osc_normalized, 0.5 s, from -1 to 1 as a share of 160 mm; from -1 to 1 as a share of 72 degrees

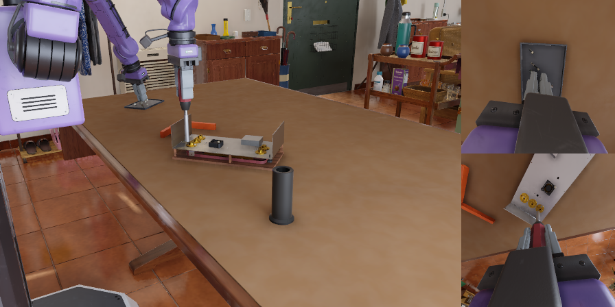R 391 -97 933, 0 0 -100, -5 -100 0, 28. L 467 545 791, 26 16 -95, 52 -85 0, 8. Base. Camera -7 -1072 1155, 45 82 -35, 88 -48 -2

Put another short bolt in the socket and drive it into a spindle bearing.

[0.009, -0.002, -0.011, 0.000, 0.000, 0.000, 1.00, 0.000, 0.000, 0.000, 0.000, 0.000, 0.000, 0.81, 0.000, 0.000, 0.000]
